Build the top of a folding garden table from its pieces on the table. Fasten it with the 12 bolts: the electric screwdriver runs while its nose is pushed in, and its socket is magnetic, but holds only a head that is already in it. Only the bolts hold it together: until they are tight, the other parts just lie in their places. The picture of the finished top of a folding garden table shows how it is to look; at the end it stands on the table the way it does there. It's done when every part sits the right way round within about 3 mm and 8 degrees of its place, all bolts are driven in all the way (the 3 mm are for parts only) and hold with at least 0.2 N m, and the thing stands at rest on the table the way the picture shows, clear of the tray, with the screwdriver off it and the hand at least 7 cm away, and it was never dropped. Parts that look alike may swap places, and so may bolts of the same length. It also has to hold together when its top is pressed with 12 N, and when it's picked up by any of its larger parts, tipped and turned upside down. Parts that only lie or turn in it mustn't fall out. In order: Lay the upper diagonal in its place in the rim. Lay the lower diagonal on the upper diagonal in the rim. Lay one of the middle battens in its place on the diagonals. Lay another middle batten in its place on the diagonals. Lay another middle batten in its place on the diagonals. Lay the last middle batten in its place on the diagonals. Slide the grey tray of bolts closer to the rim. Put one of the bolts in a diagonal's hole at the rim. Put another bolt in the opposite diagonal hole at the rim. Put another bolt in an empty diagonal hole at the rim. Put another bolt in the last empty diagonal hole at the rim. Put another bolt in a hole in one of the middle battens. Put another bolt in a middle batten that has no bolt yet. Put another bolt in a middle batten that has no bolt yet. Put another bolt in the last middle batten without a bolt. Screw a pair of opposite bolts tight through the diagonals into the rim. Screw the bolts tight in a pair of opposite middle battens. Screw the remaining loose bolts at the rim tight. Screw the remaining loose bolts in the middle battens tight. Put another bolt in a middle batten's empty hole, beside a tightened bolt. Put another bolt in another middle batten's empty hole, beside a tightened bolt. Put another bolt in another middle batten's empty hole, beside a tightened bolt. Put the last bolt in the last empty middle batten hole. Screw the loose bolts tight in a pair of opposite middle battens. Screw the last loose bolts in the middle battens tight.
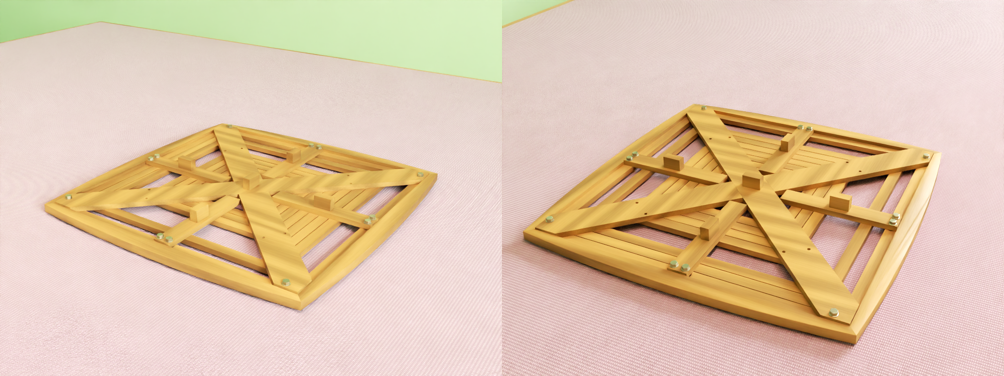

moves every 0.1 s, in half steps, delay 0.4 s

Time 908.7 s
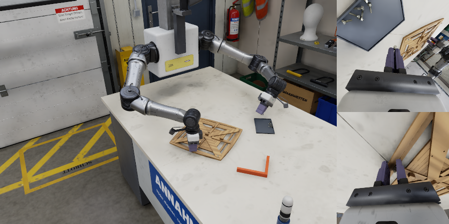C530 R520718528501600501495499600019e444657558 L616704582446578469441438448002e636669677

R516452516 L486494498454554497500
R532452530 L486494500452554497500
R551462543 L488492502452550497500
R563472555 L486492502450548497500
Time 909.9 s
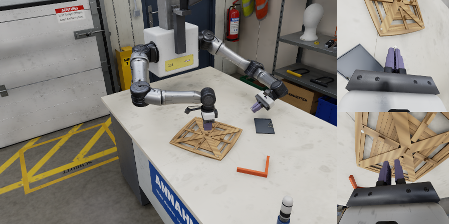C530 R542699548501600501495499600012e460651556 L605699581419554479459473587002e630678673

R567476561 L470500494498502500500
R567478559 L482500496
R569480557
R569482551
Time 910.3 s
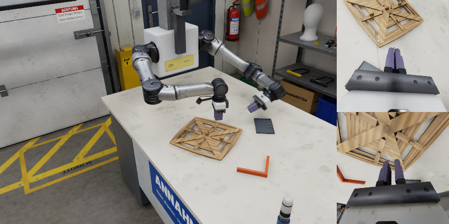C530 R559693563501600501495499600012e479649559 L598697580415549481478498597002e627681671

R561492537 L500500500
R550502521
R544512509
R538514503
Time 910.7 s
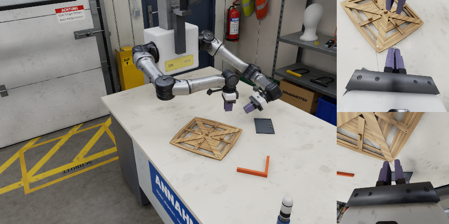C530 R573689574500600501495499600012e491647563 L595697580415549482479499598002e626682670

R528514502
R520512502
R512508500
R504504498
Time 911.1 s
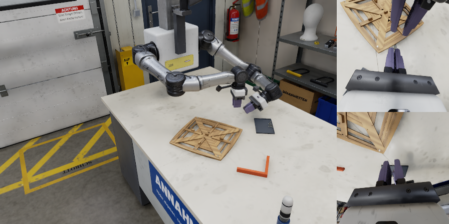C530 R586689580500600501495499600012e505646571 L594697580415549482479499598002e626682670

R502502500
hold
hold
hold
